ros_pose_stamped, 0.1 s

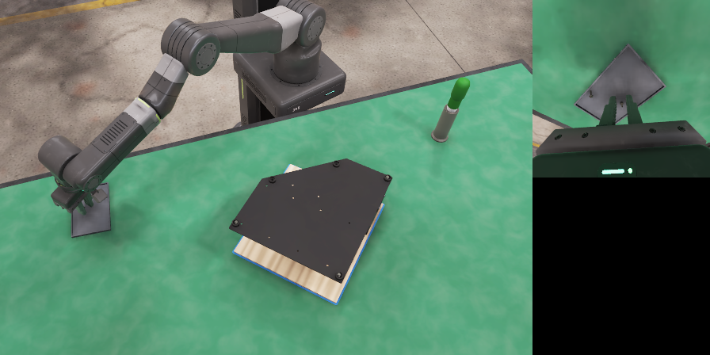R 201 -746 22, -11 -5 -99, 50 -87 -1, 17. Camera 996 -699 1057, -49 31 -81, 53 85 0
pose: {position: {x: 0.2005, y: -0.7458, z: 0.0223}, orientation: {x: 0.964, y: 0.258, z: -0.060, w: 0.011}}
gripper: {position: 0.0170}

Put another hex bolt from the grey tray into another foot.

pose: {position: {x: 0.2000, y: -0.7464, z: 0.0175}, orientation: {x: 0.964, y: 0.258, z: -0.057, w: 0.013}}
gripper: {position: 0.0122}
